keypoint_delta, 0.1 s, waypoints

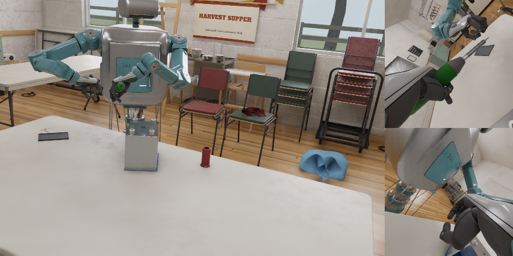R -455 466 1702, 32 94 13, 82 -34 46, 3, tips 18 33 106, 19 60 108, 7 43 73. L -305 417 1506, -15 96 -22, 98 17 7, 0, tips 18 -62 117, 21 -68 124, 5 -38 120. Base. Camera 1459, 2 33 94, 100 -7 0

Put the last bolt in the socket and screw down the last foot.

R474499495502498501495502497t500500500i500501500m500500501 L508460518508491464508492466t505483490i499517494m500505497 B500499500
